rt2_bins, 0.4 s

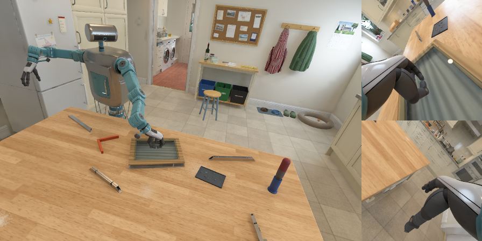R 499 -271 982, 0 -1 -100, 91 42 0, 96, tips 15 -12 123, 21 106 124, 4 106 125. L 384 758 803, -4 5 -100, 67 -74 -6, 0, tips 17 -36 107, 19 -54 109, 6 -45 62. Base. Camera 1119 1269 1501, -78 -40 -48, -50 86 10

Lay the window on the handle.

0 128 128 128 128 128 128 0 128 128 128 128 128 128 128 128 128 129 128 124 128 128 127 254 128 128 128 128 128 128 128 128 128 128 128 128
